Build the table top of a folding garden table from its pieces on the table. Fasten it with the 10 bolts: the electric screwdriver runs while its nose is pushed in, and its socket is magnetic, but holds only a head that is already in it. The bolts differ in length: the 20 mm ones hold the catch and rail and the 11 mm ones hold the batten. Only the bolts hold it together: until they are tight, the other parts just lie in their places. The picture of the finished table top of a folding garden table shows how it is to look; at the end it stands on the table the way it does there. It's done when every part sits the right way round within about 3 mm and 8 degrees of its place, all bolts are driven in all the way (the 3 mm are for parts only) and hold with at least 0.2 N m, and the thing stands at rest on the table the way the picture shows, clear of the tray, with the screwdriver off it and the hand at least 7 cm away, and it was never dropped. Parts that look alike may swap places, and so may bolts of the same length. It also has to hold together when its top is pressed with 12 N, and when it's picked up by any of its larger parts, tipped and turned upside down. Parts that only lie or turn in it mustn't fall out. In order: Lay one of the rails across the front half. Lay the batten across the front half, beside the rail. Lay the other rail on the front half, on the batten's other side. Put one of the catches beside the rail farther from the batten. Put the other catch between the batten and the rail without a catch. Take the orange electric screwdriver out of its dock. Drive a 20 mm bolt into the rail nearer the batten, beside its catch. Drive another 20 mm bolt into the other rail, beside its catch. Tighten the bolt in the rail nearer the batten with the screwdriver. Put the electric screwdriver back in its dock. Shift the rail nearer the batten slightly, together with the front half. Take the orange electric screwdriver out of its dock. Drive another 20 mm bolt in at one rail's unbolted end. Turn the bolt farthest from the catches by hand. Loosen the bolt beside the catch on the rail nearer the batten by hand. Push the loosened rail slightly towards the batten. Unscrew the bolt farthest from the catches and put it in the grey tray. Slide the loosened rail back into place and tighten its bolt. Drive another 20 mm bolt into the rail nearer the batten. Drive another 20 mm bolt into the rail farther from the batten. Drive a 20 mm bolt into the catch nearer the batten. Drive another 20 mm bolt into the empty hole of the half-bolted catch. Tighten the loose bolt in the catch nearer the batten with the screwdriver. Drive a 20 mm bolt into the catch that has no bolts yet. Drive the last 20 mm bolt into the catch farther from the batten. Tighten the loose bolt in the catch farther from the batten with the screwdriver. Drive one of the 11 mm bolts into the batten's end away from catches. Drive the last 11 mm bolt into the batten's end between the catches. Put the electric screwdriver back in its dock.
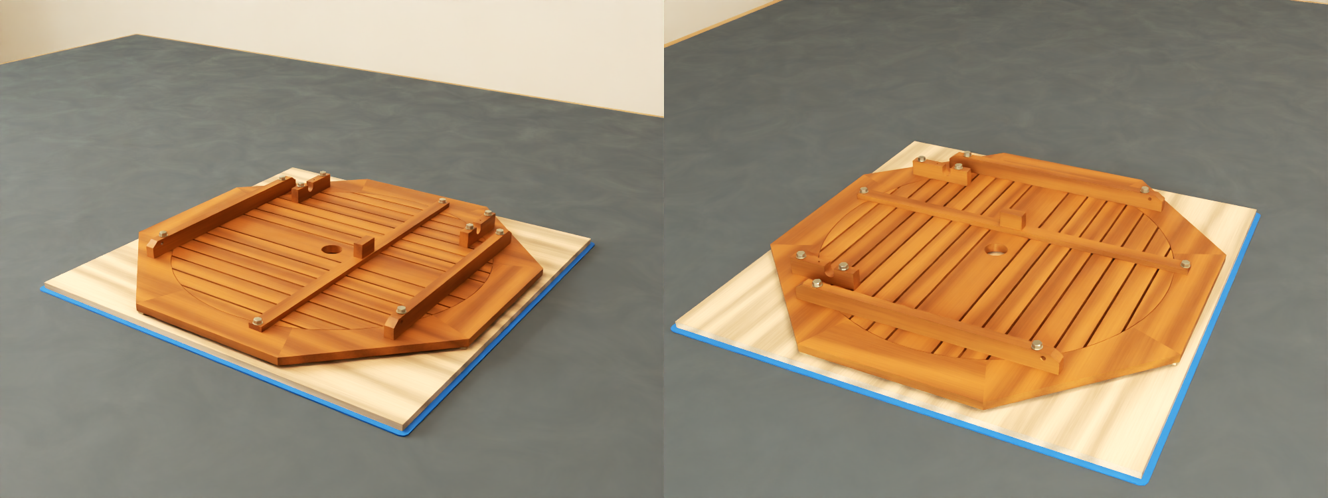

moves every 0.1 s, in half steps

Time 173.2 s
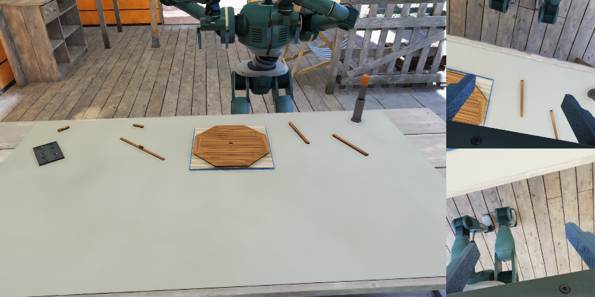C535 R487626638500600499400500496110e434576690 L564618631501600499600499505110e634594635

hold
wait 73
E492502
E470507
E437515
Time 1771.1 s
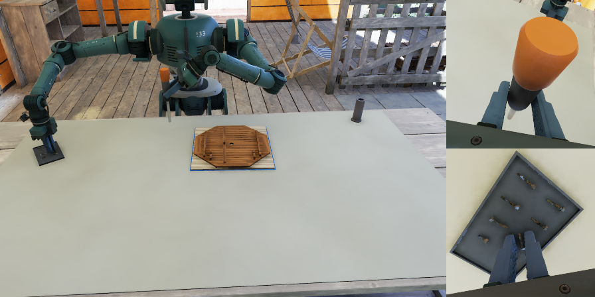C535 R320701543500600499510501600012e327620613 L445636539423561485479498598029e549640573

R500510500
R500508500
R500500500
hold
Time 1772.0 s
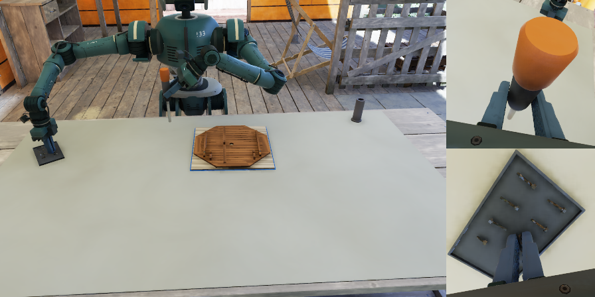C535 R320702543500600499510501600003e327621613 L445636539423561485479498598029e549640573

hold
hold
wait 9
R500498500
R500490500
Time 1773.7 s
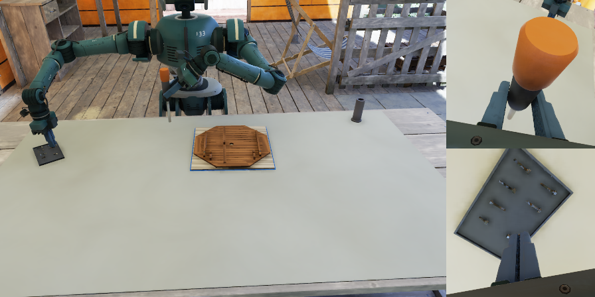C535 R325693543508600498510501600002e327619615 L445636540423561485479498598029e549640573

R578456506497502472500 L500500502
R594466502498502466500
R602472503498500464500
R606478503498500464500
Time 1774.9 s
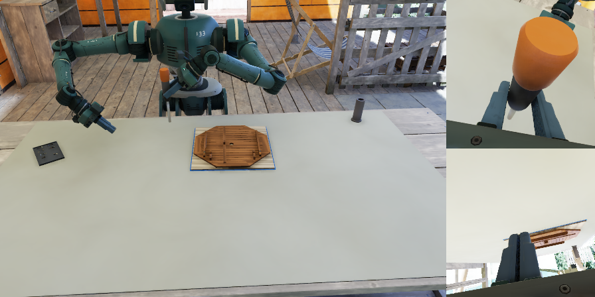C535 R392679546575565491512500599002e326620618 L445636540423561485479498598029e549640573

R606486503496500464500e507508474
R604484503496500464500
R604484505496500464500
R604484505496502466500
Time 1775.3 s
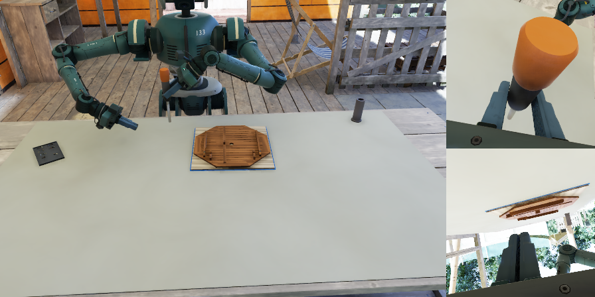C535 R415676546590542489512500599002e328623612 L445637540423561485479498598029e550639573

R602486503496502466500e516532459
R600490501496500466500
R594492496496500468500
R586494498497502474500
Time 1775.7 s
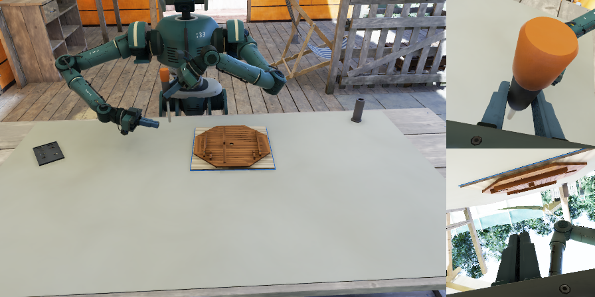C535 R437673546598518488512500599002e333632602 L445636540423561484479498598029e549640573

R572498499497502480500
R554502499499500488500
R536504496498500494500
R522502497
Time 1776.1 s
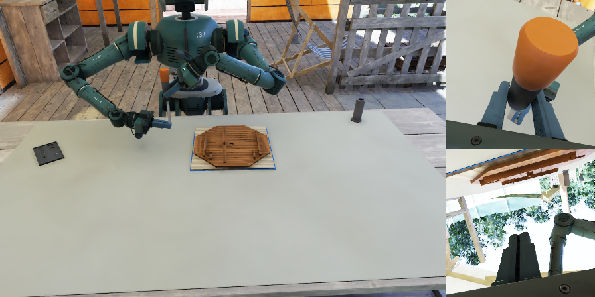C535 R448674546599510487513500599002e338641597 L445636540423561485479498598029e549640573

R512500499
R506500500
hold
hold
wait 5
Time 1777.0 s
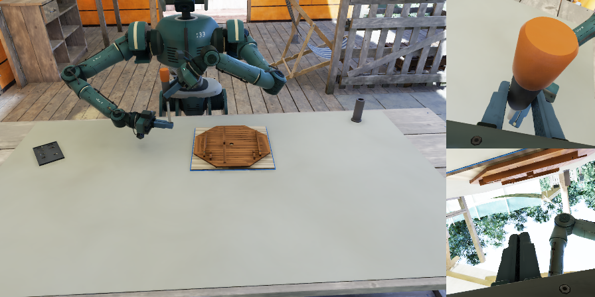C535 R449674546599510487513500599002e339642596 L445636540423561485479498598029e549640573

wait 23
R500500500500500500504
R498498494
R495494486
R493492484
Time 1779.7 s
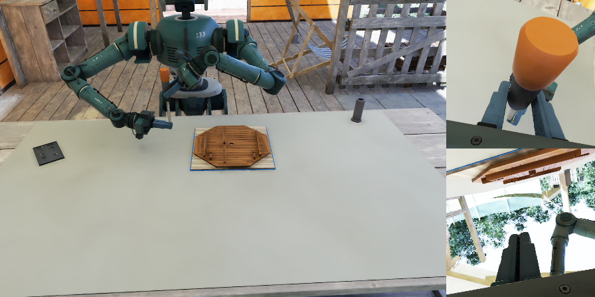C535 R448673544599510487513500599002e339641595 L445636540423561485479498598029e549640573

R495494486
R496494490
R498494496
R500494500
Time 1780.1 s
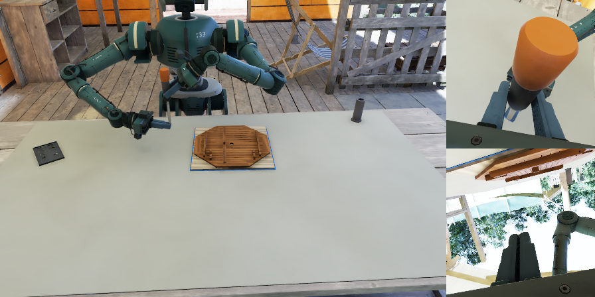C535 R447672542599510487513500599002e339641595 L445636540423561485479498598029e549640573

R500492500
R500492500
R500492500
R500490500
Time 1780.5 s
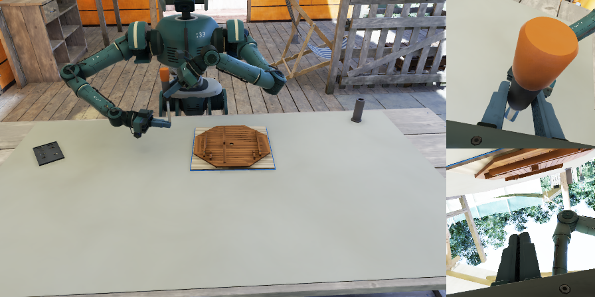C535 R447671542599511487513500599002e339640595 L445636540422561485479498598029e549640573

R500490500
R502490500
R502490500
L500506500
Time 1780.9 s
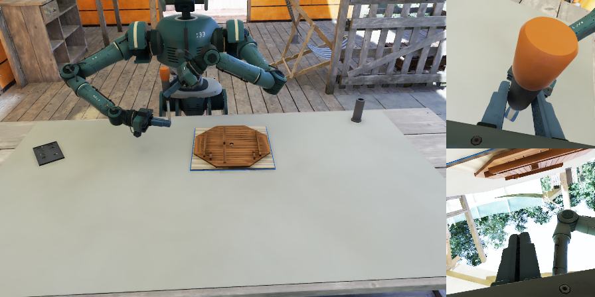C535 R447670542598511487513500599002e339639595 L445635540422561484479498598029e549640573

R500492500 L500508500500500498500
hold
R500492500
hold
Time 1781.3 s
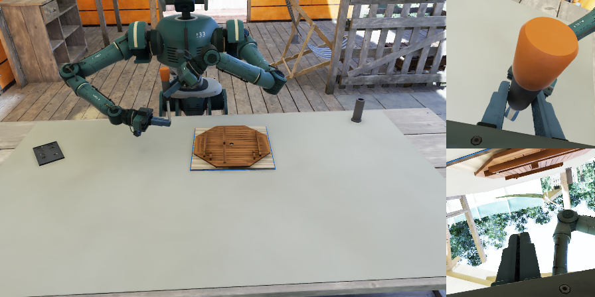C535 R447669542598511487513500599001e339639595 L445636540422561484479498598029e549640573

hold
R502500502
R502502502
R500504500 L500506500
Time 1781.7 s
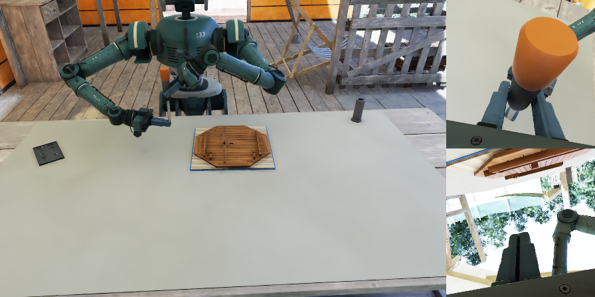C535 R447669542599511487513500599001e339639595 L445636540423561485479498598029e549640573

R500506500
hold
hold
hold
hold
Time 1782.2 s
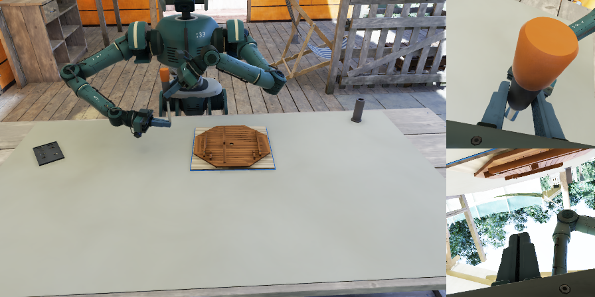C535 R447670542599511487513500599001e339640595 L445636540423562485479498598029e549640573

Re514580547
hold
R496504500
hold
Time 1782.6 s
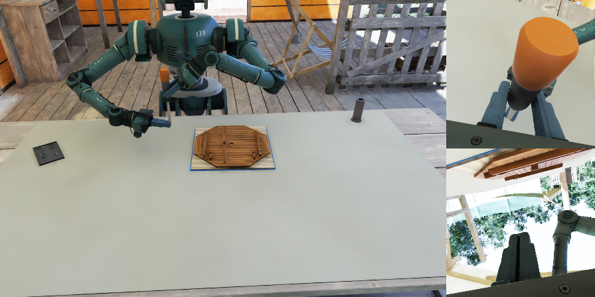C535 R447670542599511487513500599001e341650601 L445637540423562485479498598029e549640573

hold
hold
hold
R500500500
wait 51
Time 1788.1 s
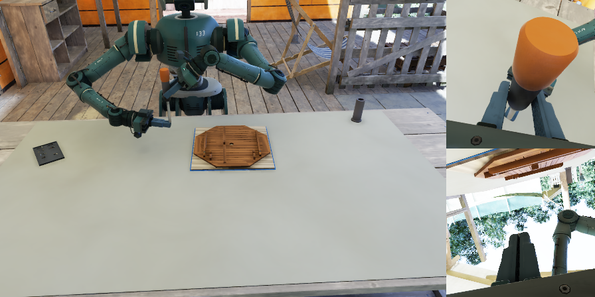C535 R447670542599510487513500599001e341650601 L445637540423562485479498598029e549640573

hold
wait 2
R500500500500500500514
R500500500500500500511
hold
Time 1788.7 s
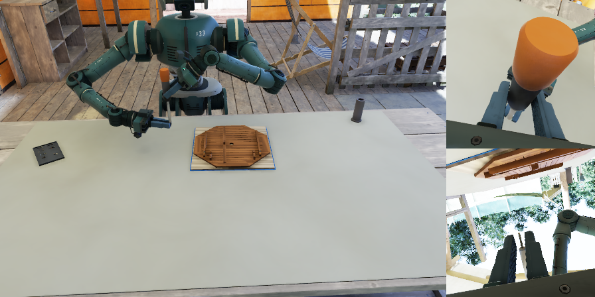C535 R447670542599510487513500599012e341650601 L445637540423562485479498598029e549640573

hold
R498500500
R494502502
R486504503
R476504503
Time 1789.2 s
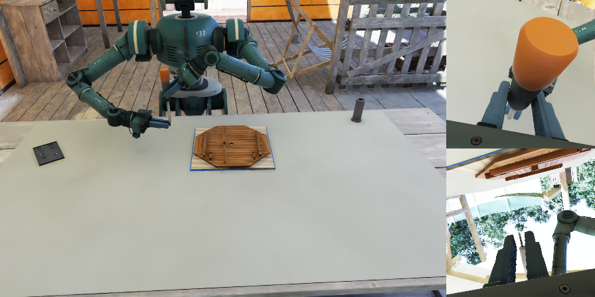C535 R445671542599510487513500599012e340650602 L445637540423562485479498598029e549639573

R472506505
R476506505
R484504503
hold
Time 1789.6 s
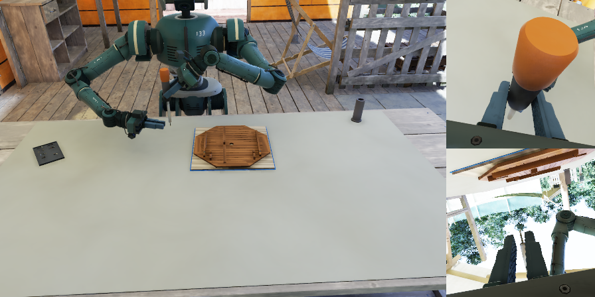C535 R441672543599510487513500599012e338649605 L445637540423562485479498598029e549639573

R498500500
hold
hold
hold
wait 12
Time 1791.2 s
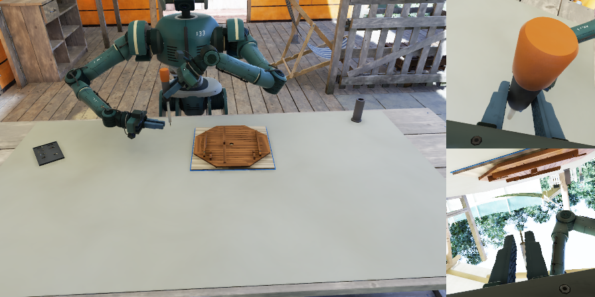C535 R441672543599510487513500599012e338648605 L445637540423562485479498598029e549639573

hold
hold
hold
hold
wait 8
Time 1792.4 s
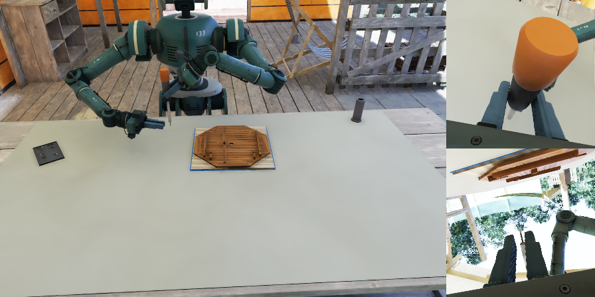C535 R441672543599510487513500599012e338648605 L445637540423562485479498598029e549639573

hold
hold
hold
hold
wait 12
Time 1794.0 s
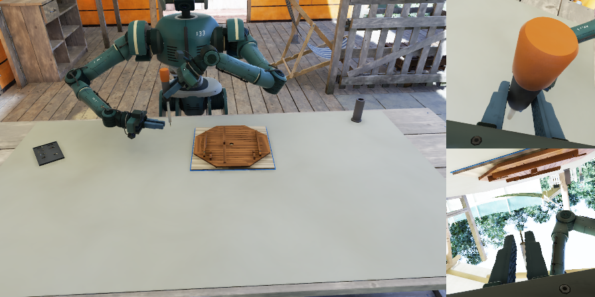C535 R441672543599510487513500599012e338648605 L445637540423562485479498598029e549639573

hold
hold
hold
hold
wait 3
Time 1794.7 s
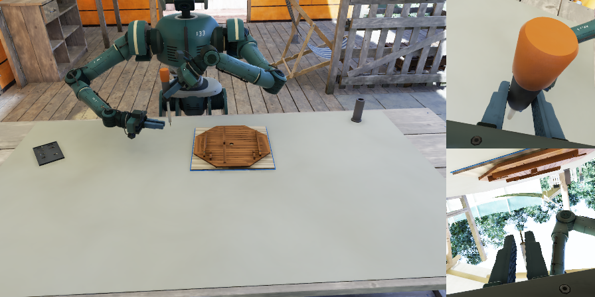C535 R441672543599510487513500599012e338648605 L445637540423562485479498598029e549639573

hold
hold
hold
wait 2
R496500500
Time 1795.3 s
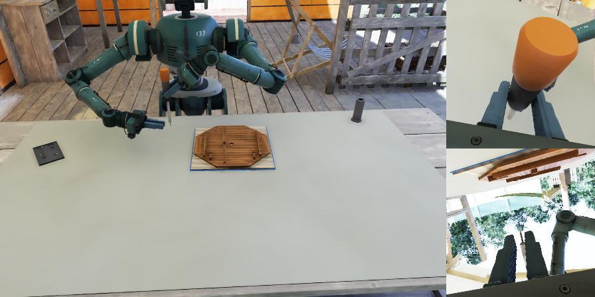C535 R441672543599510487513500599012e338648605 L445637540423562485479498598029e549639573

R488500501500500502500
R472500503502496506500
R452502506501492514500
R432504509501490522500 L504500504
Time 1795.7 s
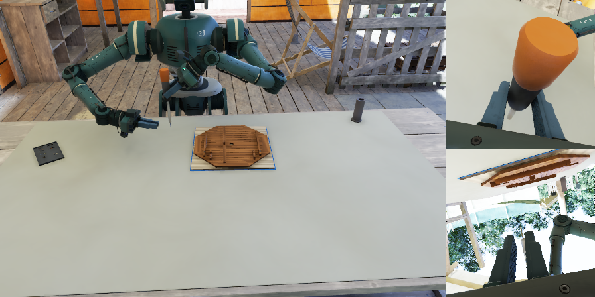C535 R432672544598518491509500600012e336644606 L445637540423562485479498598029e549639573

R417506510501486528500 L512502511500504500500
R409508510500482532500 L525506519498512500500
R405510510500482534500 L544514534500520500500
R401512511498482536500 L558518547500524502500
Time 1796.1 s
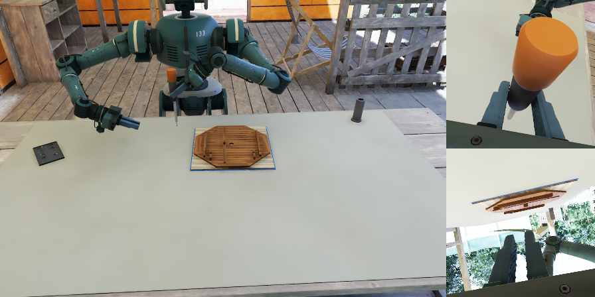C535 R412674546591541502497501600012e331634609 L452639545422562492489499599029e555641576

R399514511498480536500 L564518553500528502500
R397512509496480536500 L565520555500530500500
R394512507494480536500 L569524557500532500500
R390512507494480536500 L567528555500532500500
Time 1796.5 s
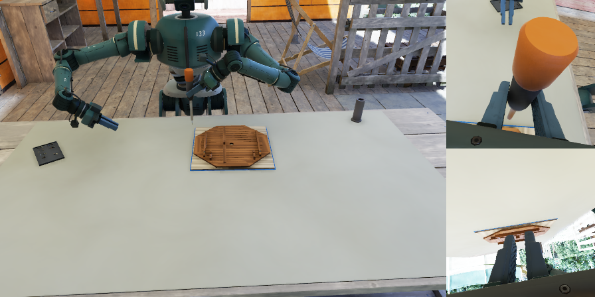C535 R389677548576564513483501598012e329628612 L466644557421561510512499599029e566645587

R394514507492480536500 L560536549500530500500
R396516505490480536500 L548542540500526500500
R394516503490480536500 L533546528502520500500
R394518501488480535500 L517540515502514500500
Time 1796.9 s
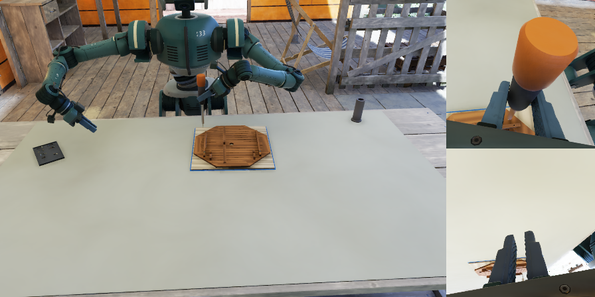C535 R365680549554582517468501595012e328626613 L475653565424561523528499596029e573648596

R394518501486480535500 L506526506
R394518501486480535500 L502512502
R396520499484482533500
R396522499484482533500
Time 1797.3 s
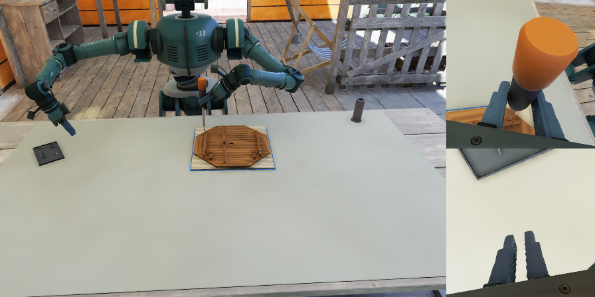C535 R342684549530595513455502589012e327623615 L476656565424561524530499595029e573649598

R396524499482480533500
R400528499483480531500
R408532502483484529500
R426536502485486523500 L500500500
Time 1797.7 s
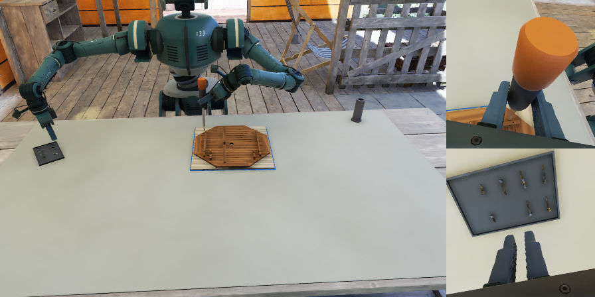C535 R321690549507600503443501582012e326621619 L476656565424561524530499595029e573649598

R450538502489490518500
R472534501491494512500
R488522499
R498512500
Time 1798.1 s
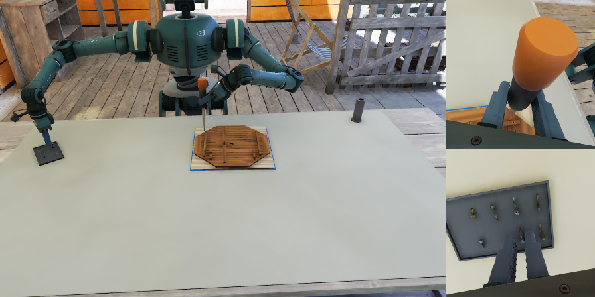C535 R315696549500600498440501580012e326621621 L476656565424561524530499595029e573649598

hold
L500498500
hold
R500500500
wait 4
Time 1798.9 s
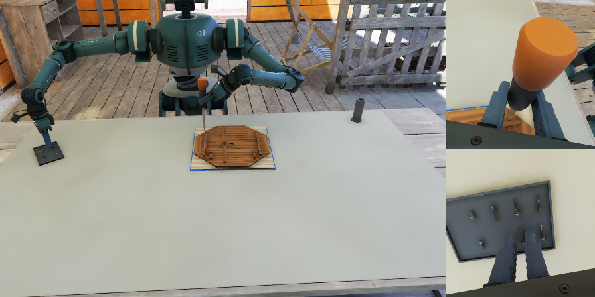C535 R315697549500600498440501580012e326621621 L476656565425561524530499595029e573649598

hold
hold
hold
hold
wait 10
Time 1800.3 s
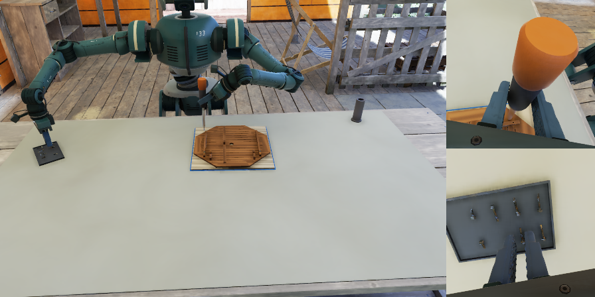C535 R316697549500600498440501580012e326621621 L476656565424561524530499595029e573649598

hold
hold
hold
hold
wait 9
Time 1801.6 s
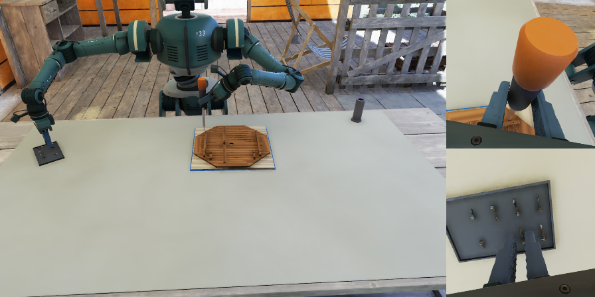C535 R315697549500600498440501580012e326621621 L476656565424561524530499595029e573649598

hold
hold
hold
hold
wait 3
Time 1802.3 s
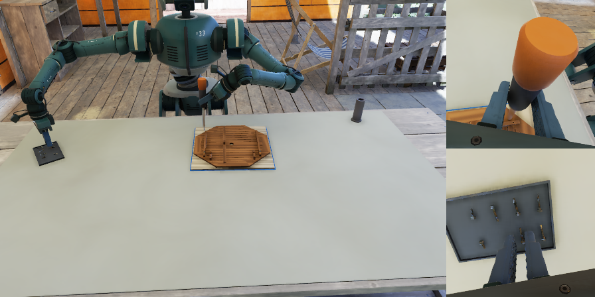C535 R316697549500600498440501580012e326621621 L476656565424561524530499595029e573649598

hold
hold
hold
hold
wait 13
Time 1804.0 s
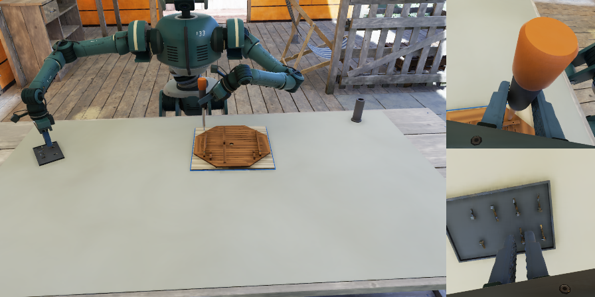C535 R316697549500600498440501580012e326621621 L476656565424561524530499595029e573649598

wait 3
R500504500 L502500502
R500508500 L504504506
R500510502502498500500 L504504508
R500510502 L506504508
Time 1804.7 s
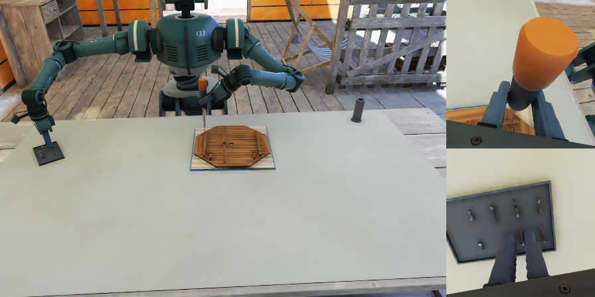C535 R315698549500600499440501580012e326622620 L476657566424561524530499595029e574649599

R500510500 L506504508
R500510500502500498500 L506506508
R500510500 L504506506
R500510500500500500500 L502504502
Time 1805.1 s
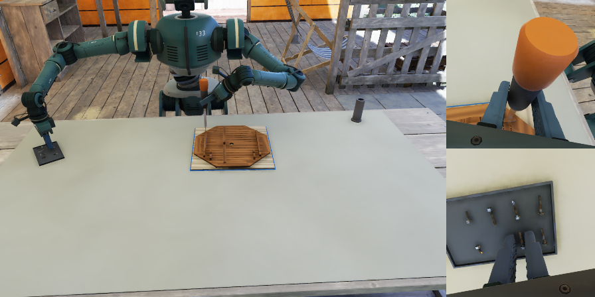C535 R316700549501600500439500579012e326623619 L477658568424561524530499595029e575650601

R500508500
R500508500 L500500500
R500508500
R500508500
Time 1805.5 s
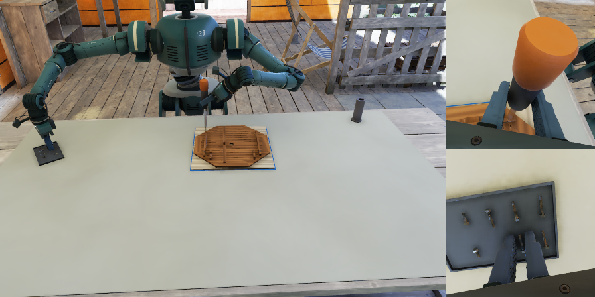C535 R315702549501600500439500579012e326623619 L477658568424561524530499595029e575650601

R500500500
hold
hold
hold
hold
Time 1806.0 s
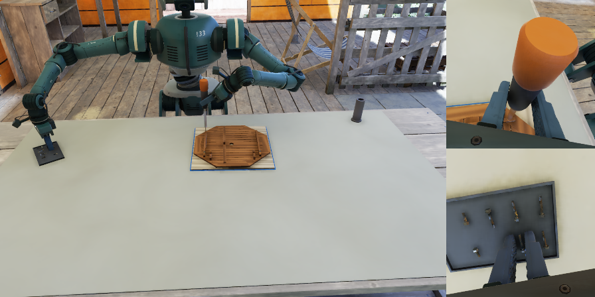C535 R316702549500600500439500579012e326623619 L477658568424561524530499595029e575650601

R500500500500500500488
hold
hold
hold
